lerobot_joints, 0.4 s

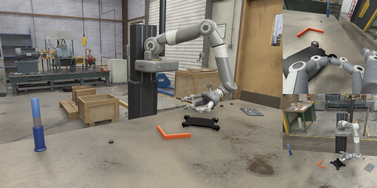R joints -29 68 -1 94 -74 90 -136, 489 5 63, -14 -89 -43, -99 12 7, 2, tips 0 -14 158, 30 105 171, 0 11 160, -30 106 171. Torso joints 812. Base. Camera 1342 -880 426, -84 50 -22, 51 86 0
{"j1.pos": -28.8, "j2.pos": 68.2, "j3.pos": -0.7, "j4.pos": 94.0, "j5.pos": -73.7, "j6.pos": 90.1, "j7.pos": -135.6, "grip.pos": 1, "thumb_x.pos": 0.0, "thumb_y.pos": -14.1, "thumb_z.pos": 158.3, "index_x.pos": 30.3, "index_y.pos": 105.1, "index_z.pos": 170.8, "middle_x.pos": 0.0, "middle_y.pos": 10.7, "middle_z.pos": 160.1, "ring_x.pos": -30.3, "ring_y.pos": 105.8, "ring_z.pos": 170.6, "t1.pos": 811.5, "forward.pos": 0.0, "left.pos": 0.0, "turn_left.pos": 0.0}

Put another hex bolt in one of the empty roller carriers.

{"j1.pos": -30.6, "j2.pos": 72.1, "j3.pos": -4.4, "j4.pos": 97.6, "j5.pos": -77.8, "j6.pos": 88.4, "j7.pos": -131.5, "grip.pos": 0, "thumb_x.pos": 0.0, "thumb_y.pos": -11.3, "thumb_z.pos": 156.0, "index_x.pos": 30.3, "index_y.pos": 105.2, "index_z.pos": 170.7, "middle_x.pos": 0.0, "middle_y.pos": 7.3, "middle_z.pos": 158.4, "ring_x.pos": -30.3, "ring_y.pos": 106.1, "ring_z.pos": 170.4, "t1.pos": 811.5, "forward.pos": 0.0, "left.pos": 0.0, "turn_left.pos": 0.0}
